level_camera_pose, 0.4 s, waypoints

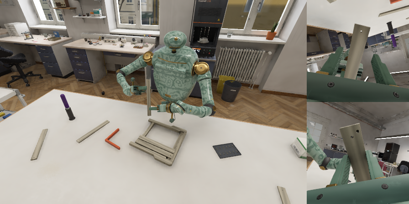R -43 540 928, 76 -42 -49, -64 -45 -62, 33. L 6 636 806, -77 42 49, -64 -45 -62, 58. Base. Camera 823, 0 58 81, 100 0 0
R489635482576458451436455438033 L501659451423542549436455438058 B500500500

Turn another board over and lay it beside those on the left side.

R489635482576458451436455438000 L495662456424541550436455438058
